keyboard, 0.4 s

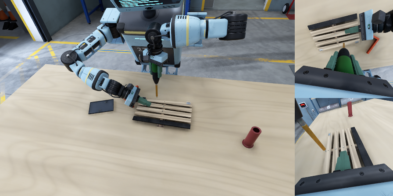R -44 696 653, 86 46 -20, -23 0 -97, 0. L 4 531 706, -1 100 -1, -77 0 64, 37. Base. Camera 767, -5 70 71, 100 7 0

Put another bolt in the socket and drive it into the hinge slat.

R> d49 f20 s7 i2 j7 L> d35 f27 w4 q10 x37
